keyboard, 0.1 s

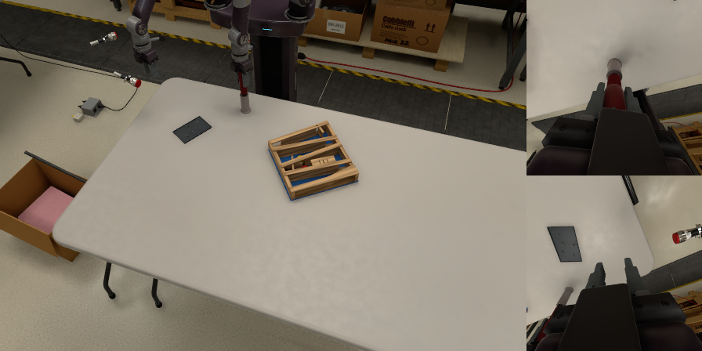R -523 1146 1480, 0 100 0, -76 0 65, 38. L -136 1204 1473, 0 100 0, -66 0 75, 35. Base. Camera 1372, -3 78 62, 100 4 0

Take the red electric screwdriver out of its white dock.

R> d1 f1 L> x10
